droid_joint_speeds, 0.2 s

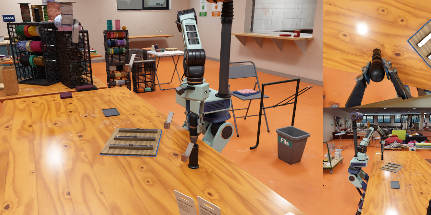R joints -47 35 19 84 -12 63 37, 315 476 183, 0 0 -100, 50 -87 0, 35. Torso joints 305. Base. Camera 880 1401 620, -39 -86 -31, -91 42 -2

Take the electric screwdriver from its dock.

[0.02, -0.13, 0.03, -0.20, 0.05, 0.32, -0.06, 0.82, 0.000, 0.000, 0.000, 0.00]
